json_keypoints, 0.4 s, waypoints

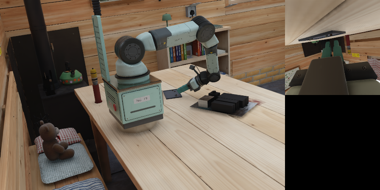R 358 208 42, -64 62 -46, -70 -72 0, 10. Camera -417 -1296 622, 32 89 -33, 92 -37 -11
{"arm": {"points": [434.5, 133.4, 96.2, 368.4, 218.7, 41.6, 347.4, 197.1, 41.6]}}

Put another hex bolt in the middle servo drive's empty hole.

{"arm": {"points": [423.3, 146.9, 74.6, 356.4, 231.6, 20.0, 335.6, 209.8, 20.0]}}
